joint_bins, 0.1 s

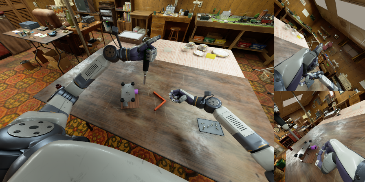R joints 44 39 -61 86 127 -40 -1, 537 -28 157, -42 83 -36, 89 45 0, 0, tips 19 41 106, 19 54 108, 7 45 63, -10 43 56, -22 42 51. L joints 41 46 -28 110 114 -40 46, 523 83 435, -27 -96 -2, -96 27 -3, 0, tips 66 -95 79, 22 -35 64, 5 -33 66, -11 -32 66, -28 -42 73. Torso joints 703. Base. Head 22 49. Camera 122 29 651, 60 24 -76, 37 -93 0

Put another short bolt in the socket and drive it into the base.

121 124 134 127 135 130 126 0 128 128 128 128 128 128 128 128 128 128 128 128 128 128 128 134 123 120 128 117 133 137 0 128 128 128 128 128 128 128 128 128 128 128 128 128 128 128 128 128 128 128 128 128
